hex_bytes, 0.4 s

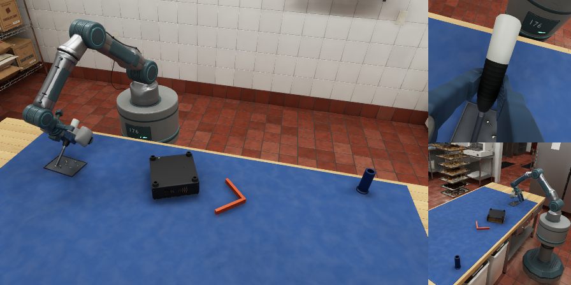R -594 818 1105, 12 83 55, 96 3 -26, 26. Base. Camera 884, 2 59 81, 100 -3 0

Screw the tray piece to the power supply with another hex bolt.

8027E181DA807F67E6FFF800800800
